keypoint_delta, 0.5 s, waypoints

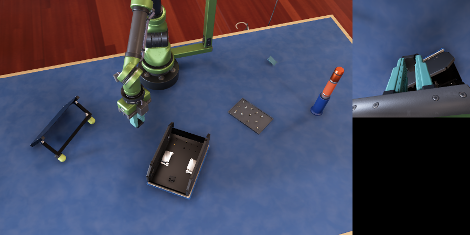R -127 927 637, 0 100 0, 68 0 73, 19. Camera 1086, 0 82 57, 100 0 0

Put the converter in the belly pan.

R668528477516500499488500502
